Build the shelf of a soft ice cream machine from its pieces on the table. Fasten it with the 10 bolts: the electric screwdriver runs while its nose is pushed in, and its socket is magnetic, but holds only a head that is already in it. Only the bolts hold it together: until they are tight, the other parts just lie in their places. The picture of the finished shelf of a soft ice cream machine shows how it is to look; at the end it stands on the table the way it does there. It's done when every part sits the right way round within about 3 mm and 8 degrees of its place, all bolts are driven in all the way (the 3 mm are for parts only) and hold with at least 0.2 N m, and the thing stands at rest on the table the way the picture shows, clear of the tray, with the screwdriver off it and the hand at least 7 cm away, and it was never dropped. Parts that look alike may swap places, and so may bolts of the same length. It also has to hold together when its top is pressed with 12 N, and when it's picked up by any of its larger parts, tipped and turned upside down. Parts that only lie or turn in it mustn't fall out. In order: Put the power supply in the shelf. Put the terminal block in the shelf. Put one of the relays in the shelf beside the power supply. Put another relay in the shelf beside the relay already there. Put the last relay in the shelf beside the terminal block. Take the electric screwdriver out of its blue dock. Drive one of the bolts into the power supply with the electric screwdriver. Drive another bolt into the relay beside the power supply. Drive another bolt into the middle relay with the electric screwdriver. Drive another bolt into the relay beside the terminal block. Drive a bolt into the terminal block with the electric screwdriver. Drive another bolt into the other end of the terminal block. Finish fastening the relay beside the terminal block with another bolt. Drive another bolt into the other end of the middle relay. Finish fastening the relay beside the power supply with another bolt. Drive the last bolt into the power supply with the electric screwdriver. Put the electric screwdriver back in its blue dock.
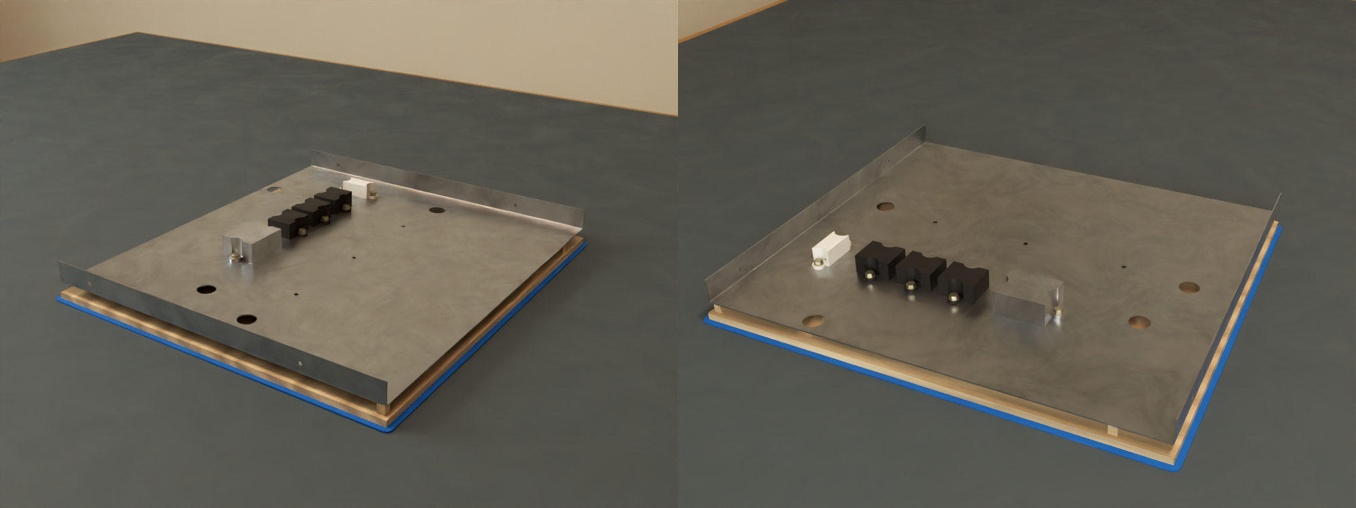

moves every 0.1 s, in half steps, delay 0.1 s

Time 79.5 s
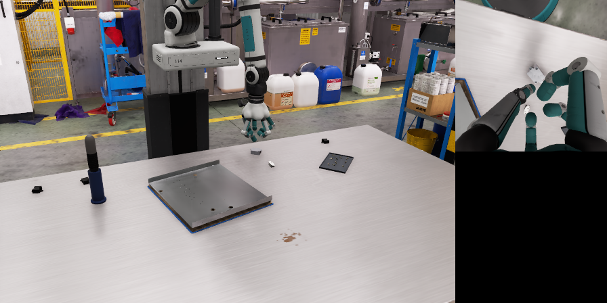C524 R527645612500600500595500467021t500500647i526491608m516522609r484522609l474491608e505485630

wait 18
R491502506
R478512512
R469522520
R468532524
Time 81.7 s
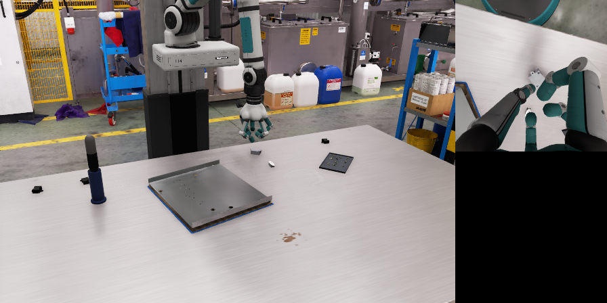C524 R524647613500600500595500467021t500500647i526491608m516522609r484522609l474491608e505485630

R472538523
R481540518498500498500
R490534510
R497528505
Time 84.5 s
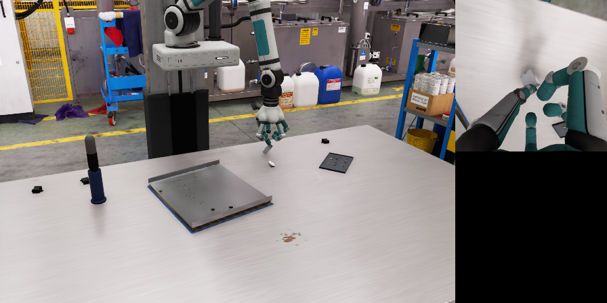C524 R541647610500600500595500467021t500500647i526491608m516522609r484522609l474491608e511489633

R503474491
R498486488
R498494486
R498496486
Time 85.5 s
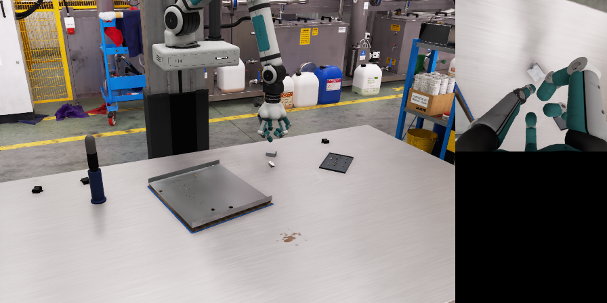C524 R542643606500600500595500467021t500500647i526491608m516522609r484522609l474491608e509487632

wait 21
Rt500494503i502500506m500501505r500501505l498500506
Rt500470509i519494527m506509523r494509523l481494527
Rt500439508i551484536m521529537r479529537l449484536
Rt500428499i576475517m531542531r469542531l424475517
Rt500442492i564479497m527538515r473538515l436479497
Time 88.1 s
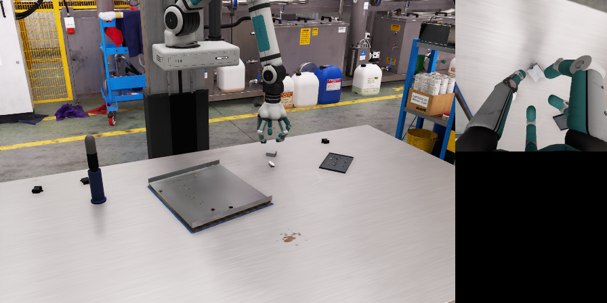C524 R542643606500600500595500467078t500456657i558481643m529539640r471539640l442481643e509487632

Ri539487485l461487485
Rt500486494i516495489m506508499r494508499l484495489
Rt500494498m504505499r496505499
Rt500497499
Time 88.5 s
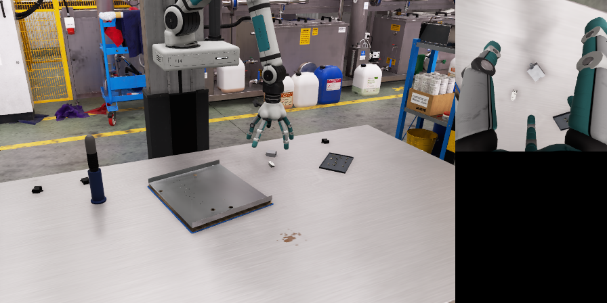C524 R542643606500600500595500467158t500411647i611464630m551570647r449570647l389464630e509487632

Rt500503500m501500499r499500499
R498498502500496500500t500510500m497496500r503496500
R498498502500488500500t500512500m495493500r505493500
R501500504500478500500t500511500m494492500r506492500
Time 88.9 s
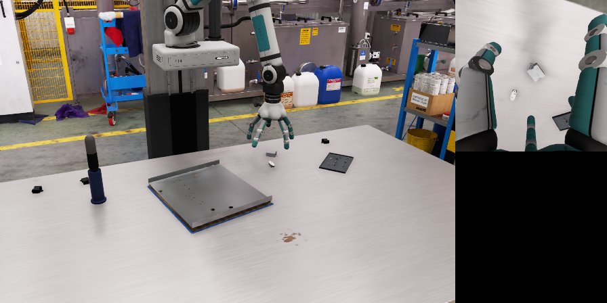C524 R542643607500600500596500471150t500419647i612464629m549568647r451568647l388464629e509487632

R503502504500468500500t500507499m494492499r506492499
R503502506500460500500t500505499m494492499r506492499
R503502506500456500500t500504500m494492500r506492500
R503502506500456500500t500505500m494491500r506491500
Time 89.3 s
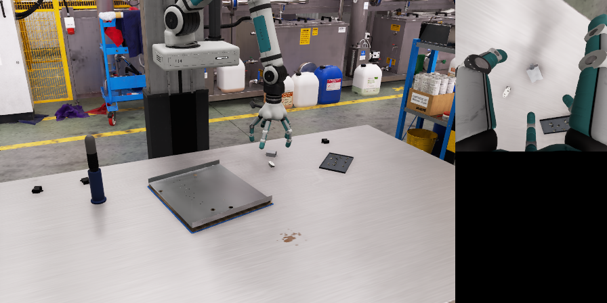C524 R543644607500600500600500494129t500427646i612464629m542558646r458558646l388464629e510488632

R503502506500456498500t500507500m493491500r507491500
R501500506500456498500t500508500m493491500r507491500
R499500506500456500500t500508500m493491500r507491500
R501500506500456500500t500508500m493490500r507490500
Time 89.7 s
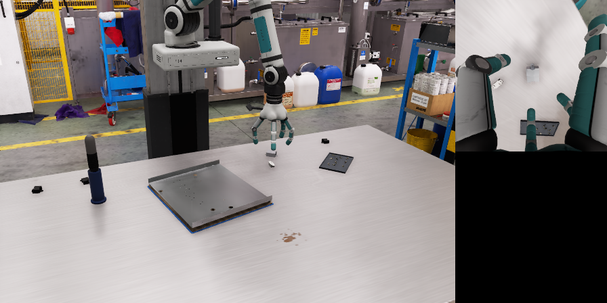C524 R543645608500600500596500527106t500435647i612464629m534548647r466548647l388464629e511489633

R503500506500456500500t500508500m493490500r507490500
R503500506500456500500t500508500m493490500r507490500
R503500506500456500500t500508500m493491500r507491500
R503502506500456500500t500509500m494491500r506491500
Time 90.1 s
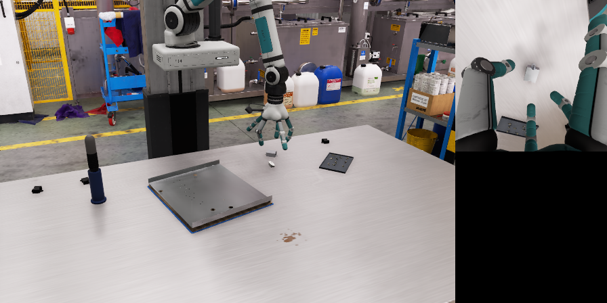C524 R545645609500600500582500557080t500445647i612464629m526536647r474536647l388464629e511489633

R503502506500456500500t500510500m497496500r503496500
R501502506500456500500t500511500m498496500r502496500
R501500506500456500500t500511500
R501500506500458500500t500503499m498497499r502497499
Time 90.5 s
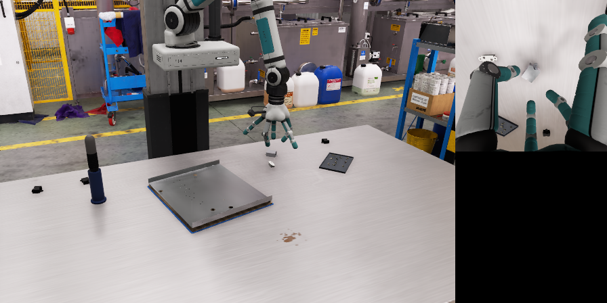C524 R546646610500600500555500583059t500460647i612464629m522529647r478529647l388464629e513490634

R501500506500460498500t500512496i497501503m492490496r508490496l503501503
R501500504500468498500t500521490i494502505m487483491r513483491l506502505
R498498502500480500500t500524489i494502505m487482490r513482490l506502505
R498498500500490500500t500493504i503499497m506508504r494508504l497499497
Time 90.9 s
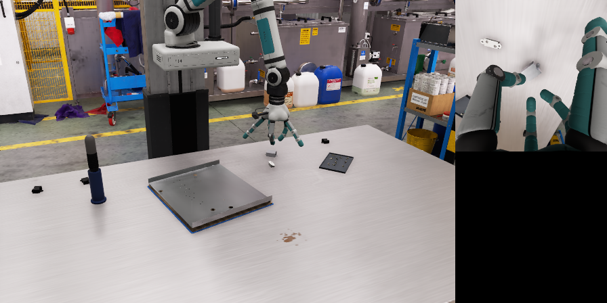C524 R546646611500600500535500594028t500476640i609465633m512517641r488517641l391465633e513490634

hold
hold
hold
hold
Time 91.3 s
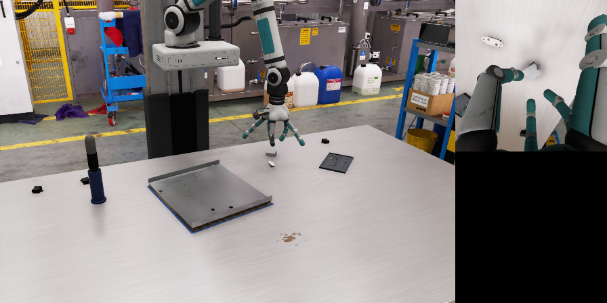C524 R546646611500600500533500594052t500465646i612464629m520527647r480527647l388464629e513490634

hold
hold
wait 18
R496500501
R494508499
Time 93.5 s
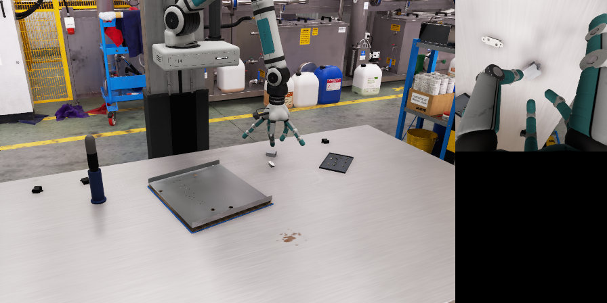C524 R546646611500600500533500594054t500464646i613463629m521528647r479528647l387463629e513490634

R489518498
R483528495
R483534497500498500500
R490534500
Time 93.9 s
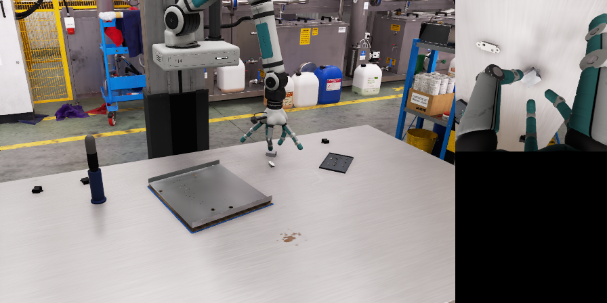C524 R544651610500600500533500594054t500464646i613463629m521528647r479528647l387463629e514493632

R496528501
R498520502
R498512502
R498506500
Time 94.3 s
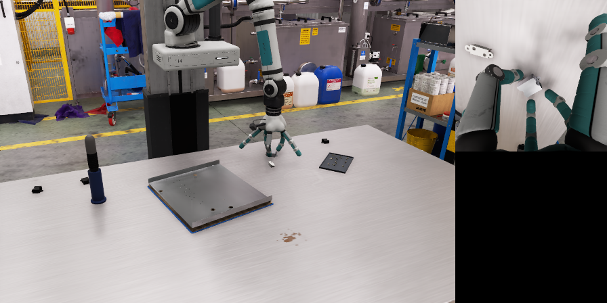C524 R543657610500600500532500595054t500464646i613463629m521528647r479528647l387463629e516498630

R498502500
R498500500
hold
hold
hold
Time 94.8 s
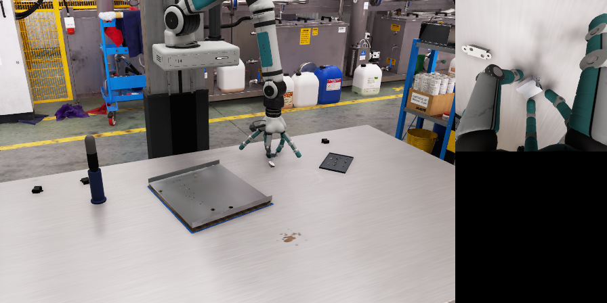C524 R543658610500600500532500595054t500464646i613463629m521528647r479528647l387463629e517499629

Rm499499500r501499500
Rt500504500m497496500r503496500
Rt500507500m495494500r505494500
Rt500510500m494492500r506492500
Rt500511500m493491500r506491500
Rt500511500m497495500r503495500
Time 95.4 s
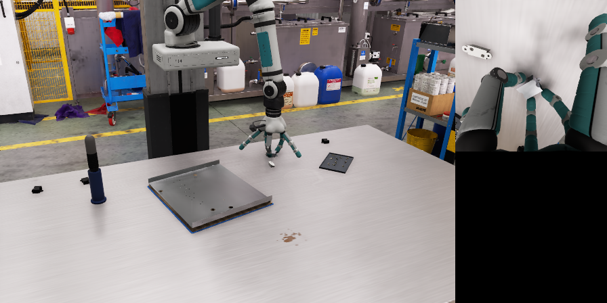C524 R543658610500600500532500595038t500473647i613463629m516522647r484522647l387463629e516499629

R498498500t500505500m496495499r504495499
Rt500503498i499500501m498496498r503496498l500500501
Rt500508494i496501504m495492495r505492495l504501504
Rt500513492i494502505m492488493r507489493l506502505
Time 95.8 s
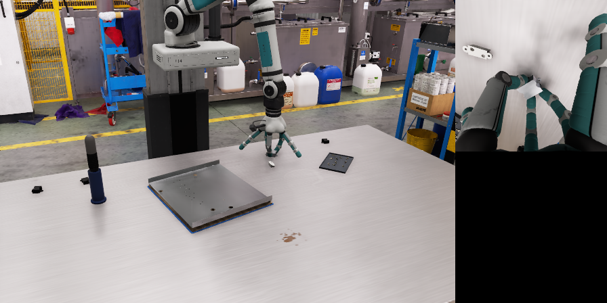C524 R543658610500600500532500595030t500477647i613463629m513519647r487519647l387463629e516499629

Rt500514493i494502505l508502507
Ri494502505m495490495l507502506
Rt500513493i494502505m497491496r503491496l505502504
Ri494502505m498491496
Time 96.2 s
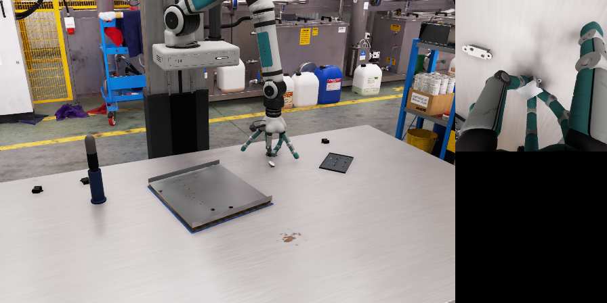C524 R543658610500600500532500595025t500478646i605466636m510517646r489517645l397466638e516499629

Ri494502504l503501502
Ri495502503m498490496r503490496
Ri496501502r502490496
Ri495502503m499490495l503501502
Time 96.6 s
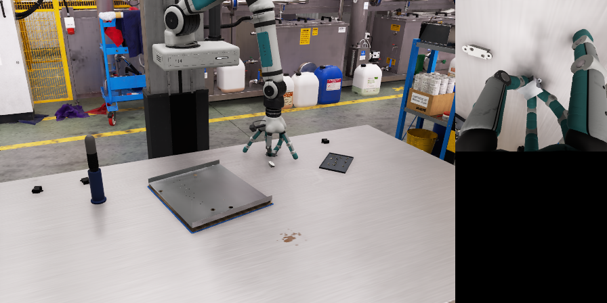C524 R543658610500600500532500595025t500478646i598468641m510517646r489517646l400468640e516499629

Rt500513493i495502503
Ri495502503r502489495l503501502
Rr501489495
R498496500i498501501
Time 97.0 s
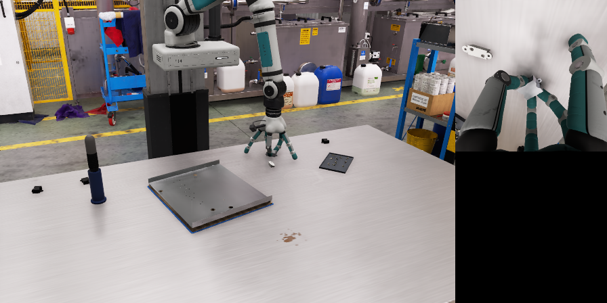C524 R543658610500600500532500595025t500478646i593470644m510517645r489517646l403468642e516499629

R498490498m500489496
R490480490500502500500i498500500
R479468473500506500500
R466464455500510500500i498500501r500489496
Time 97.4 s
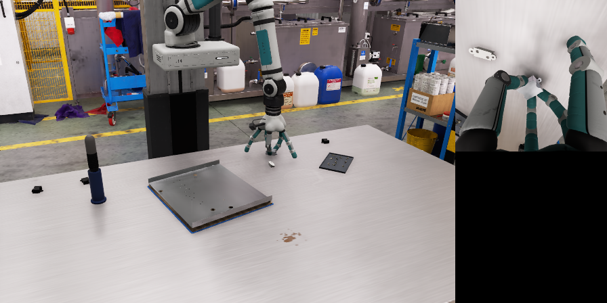C524 R542654607500600500534500594025t500478646i590471645m511516645r489517645l403469642e514496629

R452464435500514500500
R444470423500516500500m500489496
R439478419500518500500m501489496
R439486417500518500500
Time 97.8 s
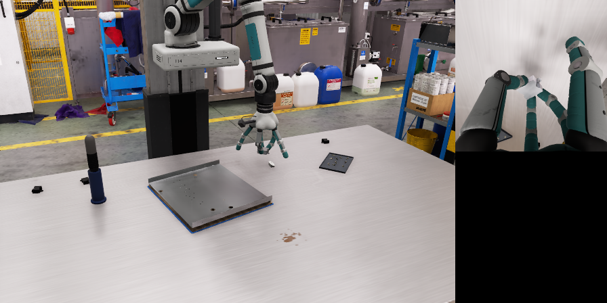C524 R532649594500600501543499590025t500477646i589471645m511516646r489516646l403469642e506492623

R441488417500518500500r499489496
R438490415500518500500
R436490414500516500500
R432490415500516500500m501489496
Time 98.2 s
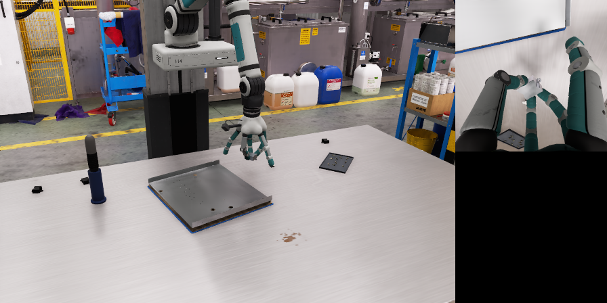C524 R519647576501600501555499584025t500477646i589471645m511516646r489516646l403469642e495492614

R432490416498518500500t500514493
R435492418498518500500r498489496
R439494417500518502500m502489496
R441494417500518502500
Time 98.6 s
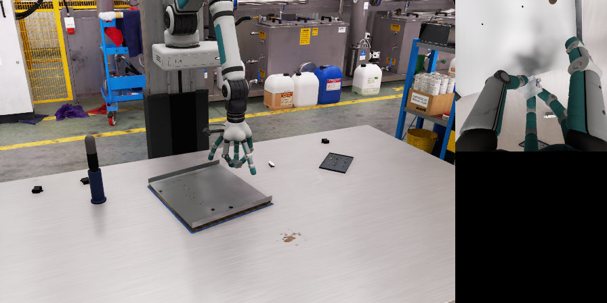C524 R506645558501600501565498576025t500477646i589471645m511516646r489516646l403469642e485495606

R441494419500518500500
R441494419498518500500
R441498419498518500500
R441502419500518500500
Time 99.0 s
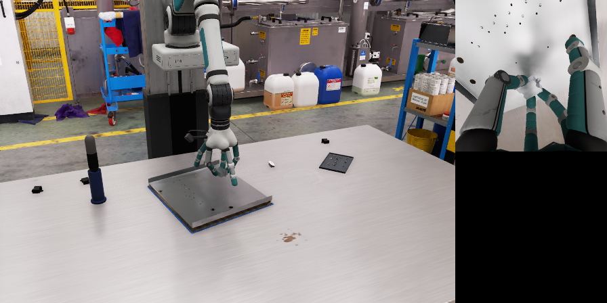C524 R493645540501600501575499567025t500477646i589471645m511516646r489516646l403469642e476500600

R437506418500516500500m503489496r498489496
R440510423500516500500t500515492
R452514433498514500500r497489496
R467516449498510500500
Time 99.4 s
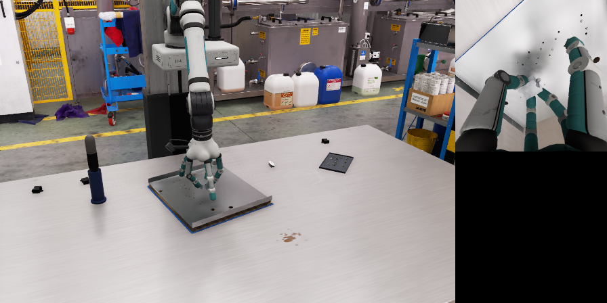C524 R480647523501600502582498557025t500477646i589471645m511516646r489516646l403469642e468510594

R481514471498506500500
R492510489m503490497
hold
hold
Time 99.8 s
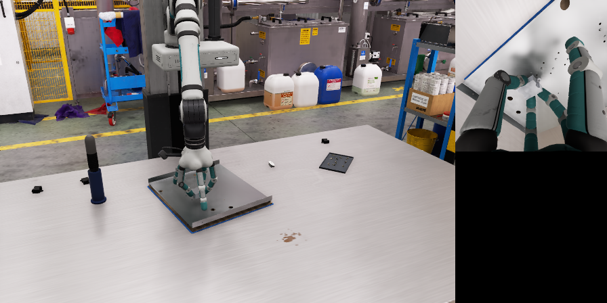C524 R477650517501600502584498554025t500477646i589471645m512516646r488516646l403469642e465518591

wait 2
Rr497489496
hold
Rm504490497
Rr496489496
R498498500
hold
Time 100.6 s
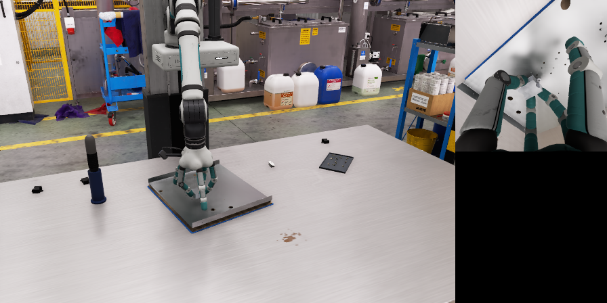C524 R477650517501600501584498554026t500477646i589471645m512516646r488516646l403469642e465518591

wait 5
Rm504489497
Rr497489497
hold
hold
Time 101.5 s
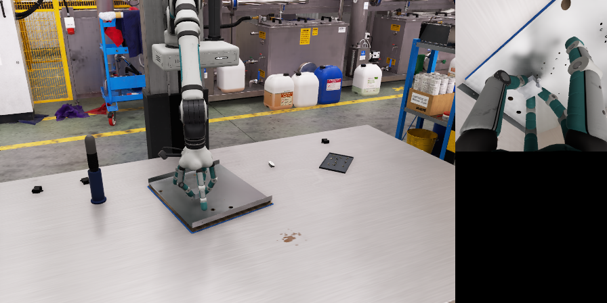C524 R477650517501600501584498554026t500477646i589471645m512516646r488516646l403469642e465518591

hold
R500500500
R498506500
R498510500500500498500
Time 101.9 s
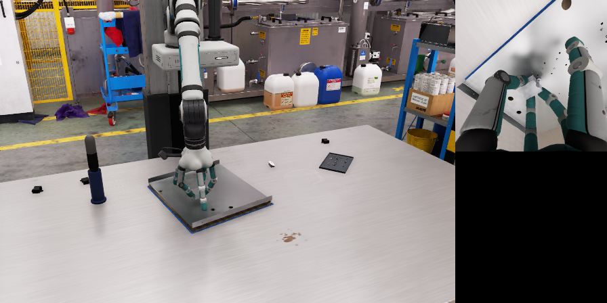C524 R477650517501600501584498554026t500477646i589471645m512516646r488516646l403469642e465518591

R498512500
R498510502
R498510502
R498508502
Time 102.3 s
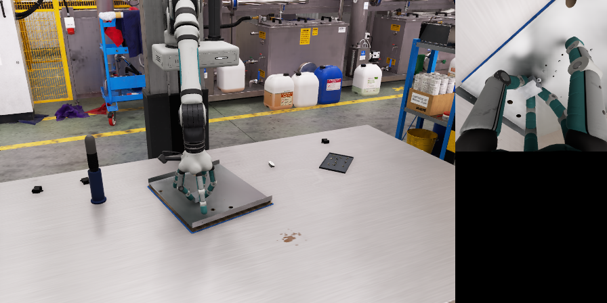C524 R477653517502600501584498554026t500477646i589471645m512516646r488516646l403469642e465520590

R498506500
R500502500
hold
hold
hold
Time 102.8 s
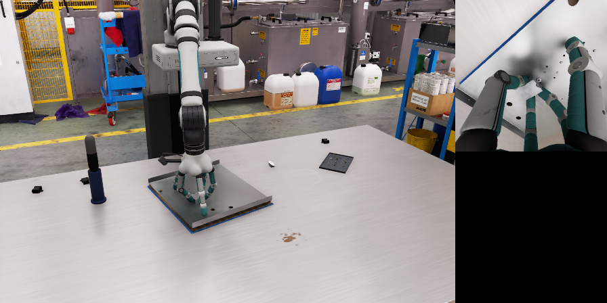C524 R477654517502600501584498554026t500477646i589471645m512516646r488516646l403469642e465522590

R498500500t500516491
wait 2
Rm503489496
R500502502
hold
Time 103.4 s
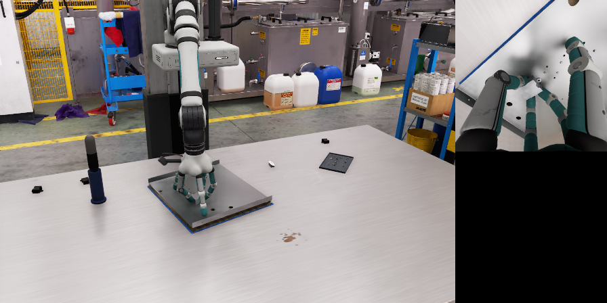C524 R477654517502600501584498554026t500477646i589471645m512516646r488516646l403469642e465522590

R502500502
Rt500515492
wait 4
Rt500513493m499494497r500493497
Rt500505498m501497499r499497499
Rt500499500m501500500r499500500
Rm501500500r499500500
Rm501501500r499500500
Rt500500499m501501500r499501500
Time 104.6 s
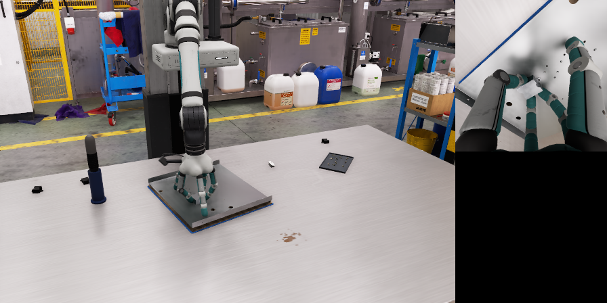C524 R477655517502600501584498554029t500475646i589471645m513517646r488517646l403469642e465522590

R498498502t500498500m502502500r497502500
Rt500493500i507498496m505506500r494507500l496499497
Rt500490500i513496492m506508500r494508500l491497494
Rt500494500i518494488l490497493
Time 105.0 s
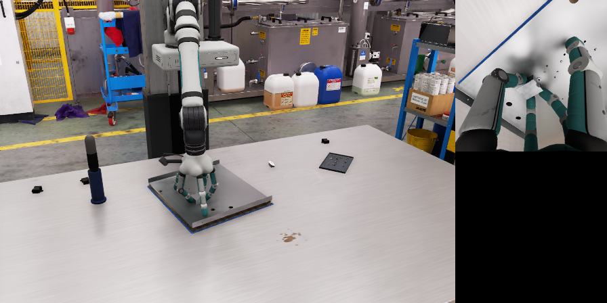C524 R477655517502600501584498554035t500472646i590471645m515519646r485519646l403468641e465522590

Rt500499500i515495490l490497492
Ri511496492l493498494
Ri506498495m500501500
Ri503499497
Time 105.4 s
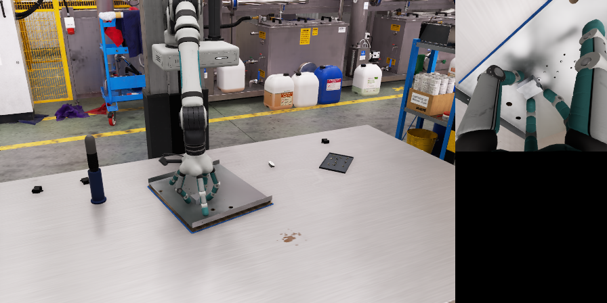C524 R477655517502600501584498554048t500467646i611464631m519526646r481526646l392465633e465522590

R500498500l496499496
Ri502500498
Ri503499497
R498494502l498499498
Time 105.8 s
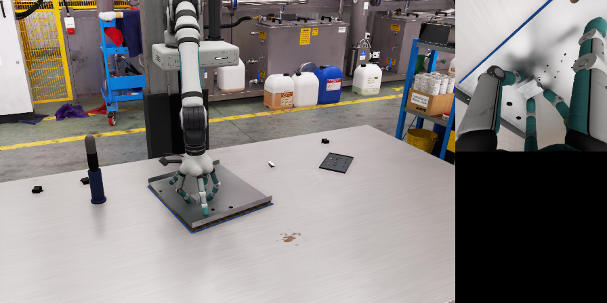C524 R477655516502600501584498554048t500467646i610464632m519526646r481526646l391465633e465522590

R498490502
R500482500i503499497
R500476500t500498500m501502500r499502500l496499496
R504464497t500497500m502503500r498503500
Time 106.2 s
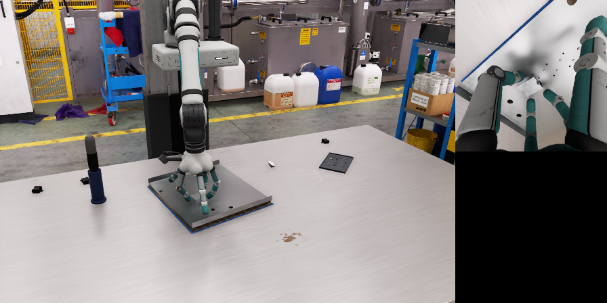C524 R477652516502600501584498554049t500467646i611464631m519526646r481526646l392465633e465519590

R509456496
R510460498l498499498
R508470501
R504484501
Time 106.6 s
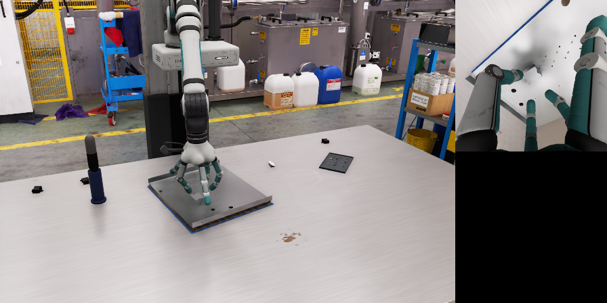C524 R479645516502600501584498554055t500465646i612464630m521529646r479529646l392465633e466515591

hold
Rl496499496
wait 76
R500496502t500497500m501502500r499502500
R506490509t500494500m503505500r497505500
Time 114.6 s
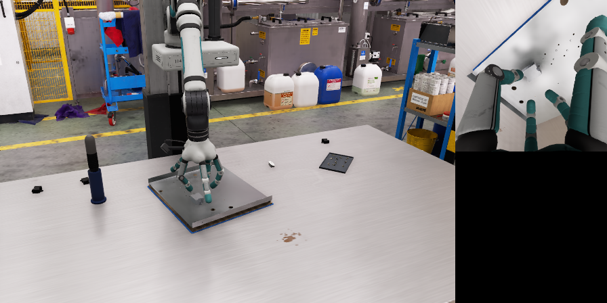C524 R480643516502600501584498554056t500464646i612464630m521529646r479529646l392465634e466514592

R516482520500502500500t500491500m505507500r495507500
R533476539500504500500t500490500m506509500r493509500
R550474554500506500500t500489500m507509500r493509500
R564478566500508500500t500489500m507510500r493510500
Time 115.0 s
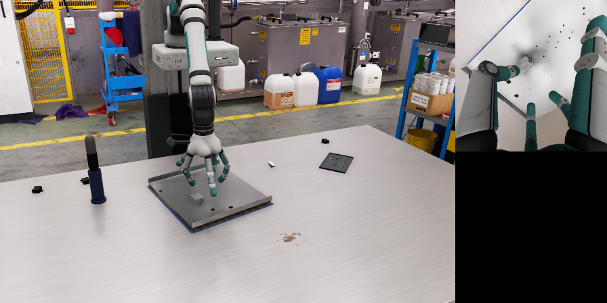C524 R486639523502600501586498552079t500452646i612464630m527538647r472538647l392465634e470506595

R574484572500508500500t500489500m507510500r493510500
R572488575500508500500t500489500m507510500r493510500
R566488576500506500500
R568492575502506500500m503504500
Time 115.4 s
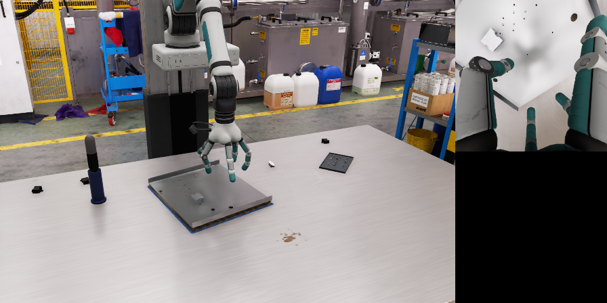C524 R500637536501600500588499547103t500440646i612464630m535548647r465548647l392465634e477499601

R572496573502508500500
R569498569500508500500
R565500568500508500500
R565502570500508500500
